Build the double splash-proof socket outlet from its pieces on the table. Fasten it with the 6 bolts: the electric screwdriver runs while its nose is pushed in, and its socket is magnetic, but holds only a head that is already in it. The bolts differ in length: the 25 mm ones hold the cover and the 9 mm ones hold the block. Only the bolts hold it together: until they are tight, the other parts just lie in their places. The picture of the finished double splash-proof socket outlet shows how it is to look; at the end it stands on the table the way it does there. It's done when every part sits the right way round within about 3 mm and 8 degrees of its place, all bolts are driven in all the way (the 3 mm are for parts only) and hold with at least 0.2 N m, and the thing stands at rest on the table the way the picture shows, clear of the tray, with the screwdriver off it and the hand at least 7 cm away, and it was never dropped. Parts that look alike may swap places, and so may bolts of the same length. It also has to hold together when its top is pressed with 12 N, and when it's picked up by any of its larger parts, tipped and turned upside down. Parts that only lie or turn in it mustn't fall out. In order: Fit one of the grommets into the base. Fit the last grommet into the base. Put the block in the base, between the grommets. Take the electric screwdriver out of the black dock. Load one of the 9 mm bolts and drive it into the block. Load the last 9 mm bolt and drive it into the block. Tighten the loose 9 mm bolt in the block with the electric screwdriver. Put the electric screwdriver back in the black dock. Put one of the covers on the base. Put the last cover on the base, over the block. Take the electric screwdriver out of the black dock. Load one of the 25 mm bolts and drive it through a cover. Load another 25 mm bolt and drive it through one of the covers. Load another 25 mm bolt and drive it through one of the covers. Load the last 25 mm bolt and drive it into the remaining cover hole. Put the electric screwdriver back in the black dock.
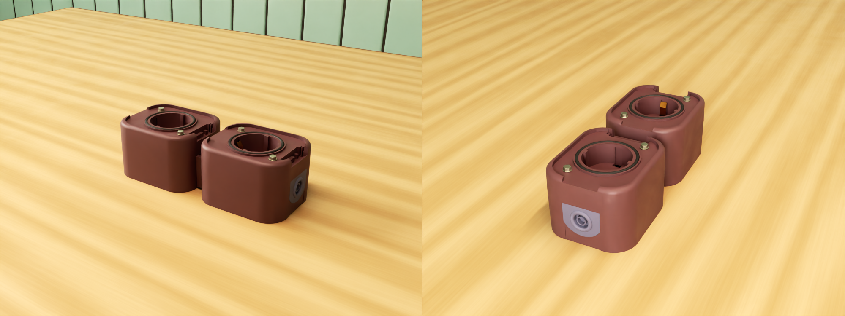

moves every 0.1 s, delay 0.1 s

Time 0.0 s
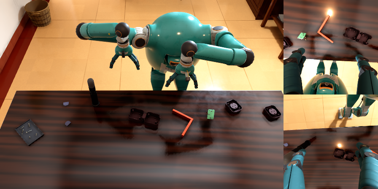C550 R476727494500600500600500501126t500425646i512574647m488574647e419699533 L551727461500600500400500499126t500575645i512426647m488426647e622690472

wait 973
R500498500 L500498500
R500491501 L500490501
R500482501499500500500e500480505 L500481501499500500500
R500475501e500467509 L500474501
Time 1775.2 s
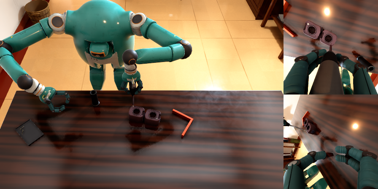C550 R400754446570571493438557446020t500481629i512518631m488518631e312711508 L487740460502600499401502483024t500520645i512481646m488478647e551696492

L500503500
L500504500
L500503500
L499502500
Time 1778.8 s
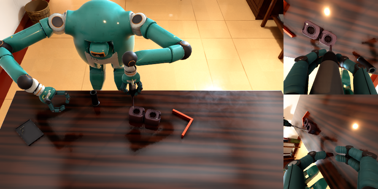C550 R400754446570571493438557446020t500481629i512518631m488518631e312711508 L487742460502600499401502483024t500520645i512481646m488478647e551697492

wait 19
Li500513496
hold
hold
hold
hold
hold
hold
hold
hold
hold
hold
hold
hold
hold
hold
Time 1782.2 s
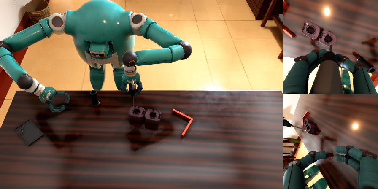C550 R400754446570571493438557446020t500481629i512518631m488518631e312711508 L487742460502600499401502483024t500520645i512481647m488478647e551697492

hold
hold
hold
hold
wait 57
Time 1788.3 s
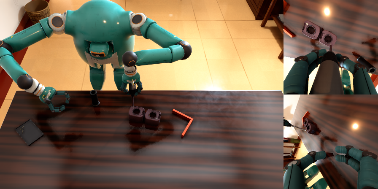C550 R400754446570571493438557446020t500481629i512518631m488518631e312711508 L487742460502600499401502483024t500520645i512481647m488478647e551697492

hold
hold
hold
hold
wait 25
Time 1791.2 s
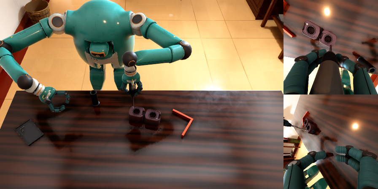C550 R400754446570571493438557446020t500481629i512518631m488518631e312711508 L487742460502600499401502483024t500520645i512481647m488478647e551697492

hold
hold
hold
hold
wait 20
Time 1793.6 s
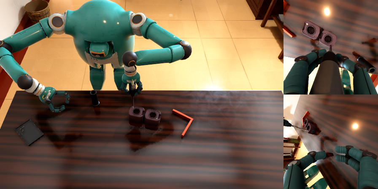C550 R400754446570571493438557446020t500481629i512518631m488518631e312711508 L487742460502600499401502483024t500520645i512481647m488478647e551697492

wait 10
L500500500
L500499500
L500496499
L500494499
hold
hold
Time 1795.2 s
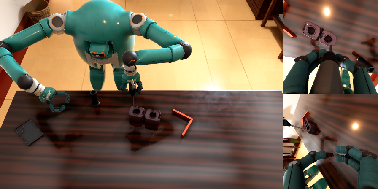C550 R400754446570571493438557446020t500481629i512518631m488518631e312711508 L487740459502600499401502483024t500520645i512481647m488478647e551697492

L500501500
L500502500m500516495
L500502500
L500502500
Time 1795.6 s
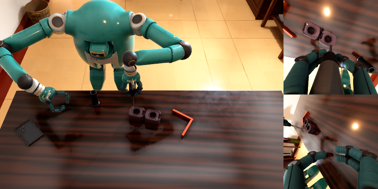C550 R400754446570571493438557446020t500481629i512518631m488518631e312710508 L487741459502600499401502483024t500520645i512481647m488478647e551697492

hold
L499501500
hold
hold
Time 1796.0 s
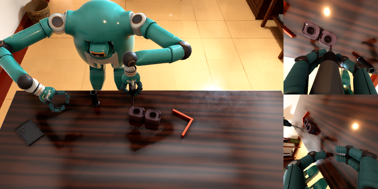C550 R400754446570571493438557446020t500481629i512518631m488518631e312710508 L487742459502600499401502483024t500520645i512481647m488478647e551698492

hold
Li500514495
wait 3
L500500500
L500498500
L500495501
L500492501
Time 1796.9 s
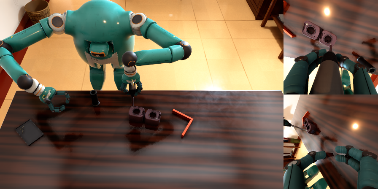C550 R400754446570571493438557446020t500481629i512518631m488518631e312711508 L487742459502600499401502483024t500520645i512481647m488478647e551697492

L500491500
Le501494501
hold
hold
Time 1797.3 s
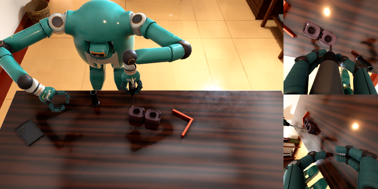C550 R400754446570571493438557446020t500481629i512518631m488518631e312710508 L487739459502600499401502483024t500520645i512481647m488478647e551696492

hold
L500498500
hold
hold
hold
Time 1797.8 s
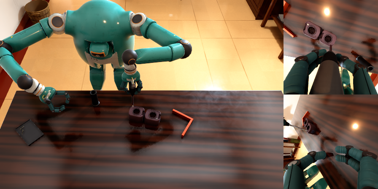C550 R400754446570571493438557446020t500481629i512518631m488518631e312710508 L487739459502600499401502483024t500520645i512481647m488478647e551695492

hold
hold
hold
hold
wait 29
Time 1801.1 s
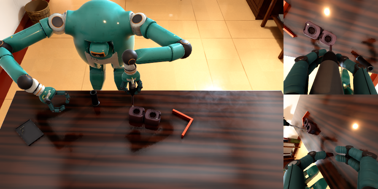C550 R400754446570571493438557446020t500481629i512518631m488518631e312710508 L487739459502600499401502483024t500520645i512481647m488478647e551695492

hold
hold
hold
hold
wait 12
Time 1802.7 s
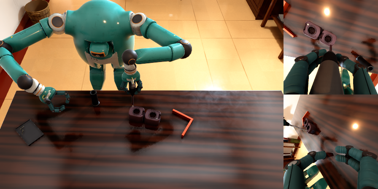C550 R400754446570571493438557446020t500481629i512518631m488518631e312710508 L487739459502600499401502483024t500520645i512481647m488478647e551695492

hold
hold
hold
hold
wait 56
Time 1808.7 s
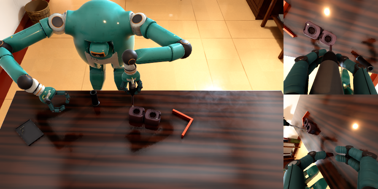C550 R400754446570571493438557446020t500481629i512518631m488518631e312710508 L487739459502600499401502483024t500520645i512481647m488478647e551695492

hold
hold
hold
hold
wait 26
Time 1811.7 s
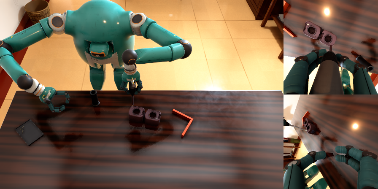C550 R400754446570571493438557446020t500481629i512518631m488518631e312710508 L487739459502600499401502483024t500520645i512481647m488478647e551695492

hold
hold
hold
hold
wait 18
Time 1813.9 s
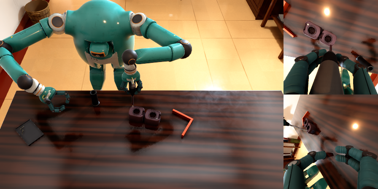C550 R400754446570571493438557446020t500481629i512518631m488518631e312710508 L487739459502600499401502483024t500520645i512481647m488478647e551695492

hold
hold
hold
hold
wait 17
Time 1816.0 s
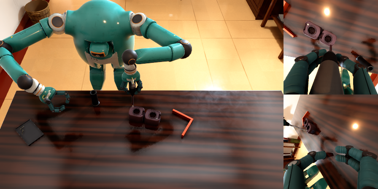C550 R400754446570571493438557446020t500481629i512518631m488518631e312710508 L487739459502600499401502483024t500520645i512481647m488478647e551695492

hold
hold
hold
hold
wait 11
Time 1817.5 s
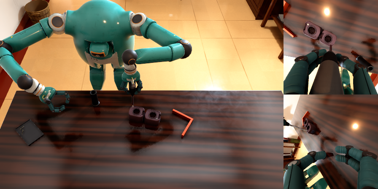C550 R400754446570571493438557446020t500481629i512518631m488518631e312710508 L487739459502600499401502483024t500520645i512481647m488478647e551695492

hold
hold
hold
hold
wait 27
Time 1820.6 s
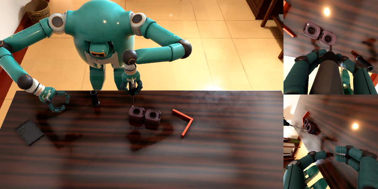C550 R400754446570571493438557446020t500481629i512518631m488518631e312710508 L487739459502600499401502483024t500520645i512481647m488478647e551695492

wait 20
Li500514494
hold
hold
hold
Li500514495
hold
hold
